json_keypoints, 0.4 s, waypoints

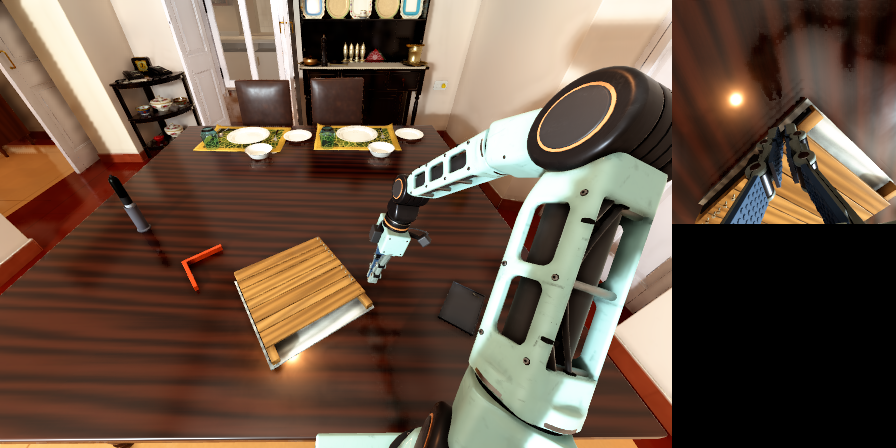R 472 25 90, -7 22 -97, -100 -2 7, 6. Base. Camera 4 135 689, 76 -1 -66, -1 -100 0
{"arm": {"points": [481.2, -1.1, 206.4, 485.4, 25.3, 88.7, 459.5, 24.7, 90.5]}, "base": [0.0, 0.0, 0.000]}

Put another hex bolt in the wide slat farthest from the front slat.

{"arm": {"points": [476.3, 12.8, 187.2, 482.7, 57.4, 75.5, 462.8, 56.1, 75.6]}, "base": [0.0, 0.1, 0.000]}
